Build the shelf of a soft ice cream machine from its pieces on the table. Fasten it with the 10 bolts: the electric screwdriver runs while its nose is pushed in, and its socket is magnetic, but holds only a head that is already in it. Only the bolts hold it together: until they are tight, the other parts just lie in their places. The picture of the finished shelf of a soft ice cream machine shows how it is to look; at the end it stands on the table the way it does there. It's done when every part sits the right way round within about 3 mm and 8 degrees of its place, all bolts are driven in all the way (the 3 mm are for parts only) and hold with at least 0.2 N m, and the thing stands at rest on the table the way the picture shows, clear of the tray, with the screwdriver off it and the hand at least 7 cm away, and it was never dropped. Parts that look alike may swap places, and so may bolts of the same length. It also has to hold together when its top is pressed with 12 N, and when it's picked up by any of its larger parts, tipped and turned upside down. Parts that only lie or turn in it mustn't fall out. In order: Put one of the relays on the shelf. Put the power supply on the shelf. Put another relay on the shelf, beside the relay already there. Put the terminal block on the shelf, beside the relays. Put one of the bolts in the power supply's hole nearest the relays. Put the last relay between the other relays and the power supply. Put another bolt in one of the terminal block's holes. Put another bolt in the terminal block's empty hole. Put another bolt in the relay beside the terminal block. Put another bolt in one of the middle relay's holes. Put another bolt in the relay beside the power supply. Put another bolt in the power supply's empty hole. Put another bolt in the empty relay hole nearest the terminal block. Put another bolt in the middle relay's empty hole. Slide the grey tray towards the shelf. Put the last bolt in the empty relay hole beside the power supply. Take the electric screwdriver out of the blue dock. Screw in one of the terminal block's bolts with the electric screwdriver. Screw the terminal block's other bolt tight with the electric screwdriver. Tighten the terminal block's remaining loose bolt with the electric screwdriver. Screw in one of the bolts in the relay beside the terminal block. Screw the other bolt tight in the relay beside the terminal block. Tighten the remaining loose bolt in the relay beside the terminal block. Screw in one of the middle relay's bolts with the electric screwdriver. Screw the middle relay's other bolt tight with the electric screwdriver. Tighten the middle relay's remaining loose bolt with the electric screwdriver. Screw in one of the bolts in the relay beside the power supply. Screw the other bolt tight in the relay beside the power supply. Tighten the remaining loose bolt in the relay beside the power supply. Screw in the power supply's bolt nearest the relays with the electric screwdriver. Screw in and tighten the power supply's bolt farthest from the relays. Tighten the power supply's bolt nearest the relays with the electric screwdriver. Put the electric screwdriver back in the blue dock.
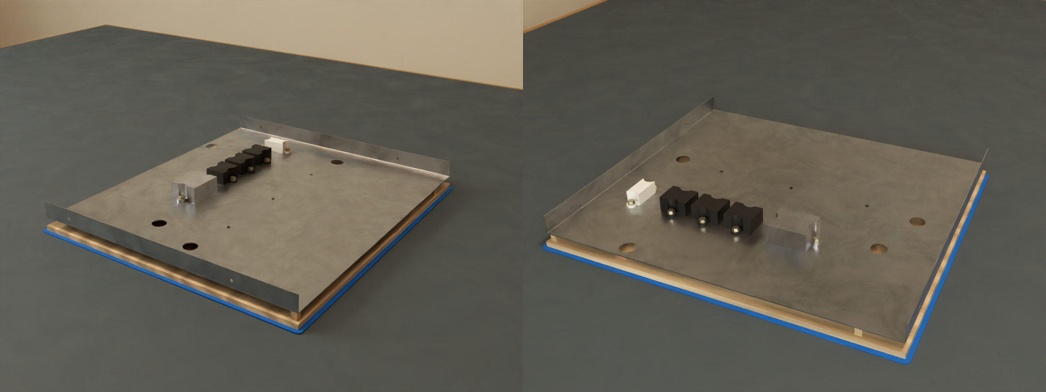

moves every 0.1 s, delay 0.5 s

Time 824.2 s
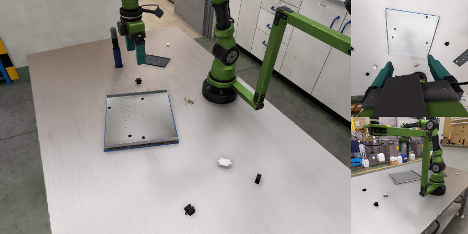C542 R472612454500600500456500590094e540559491

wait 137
R500499500
R499496502500502500500
R497496506500505500500
R493505516500514501500
R489515526500523502500
R487521532500528502500
R487523534500530502460
R488525535500530503460
R489527536500530503460
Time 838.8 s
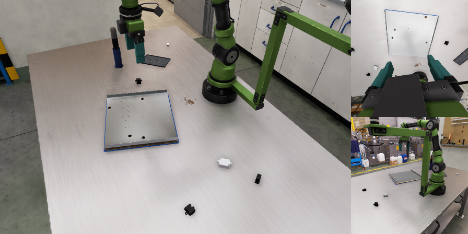C542 R471611455500600500459500591094e540559491

R490529536500530502500
R491531536501529502461
R493532535501528502500
R495532535501528502500
